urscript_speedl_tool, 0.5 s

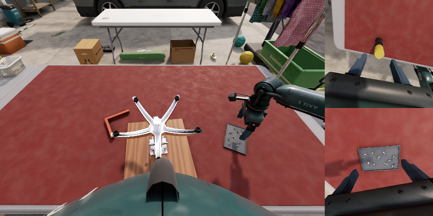R 343 500 358, 0 100 0, 27 0 96, 110. L -707 313 202, 0 100 0, 100 0 0, 60. Base. Head 0 47. Camera 598, 0 73 68, 100 0 0

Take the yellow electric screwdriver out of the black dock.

speedl(in_tool([0.000, 0.001, 0.001, 0.00, 0.00, 0.00]), a=5) # right
rq_move(0) # right
speedl(in_tool([-0.002, 0.000, 0.006, 0.00, 0.00, 0.00]), a=5) # left
rq_move(135) # left
set_base([0.000, 0.000, 0.000])
set_head([0.00, 0.00])
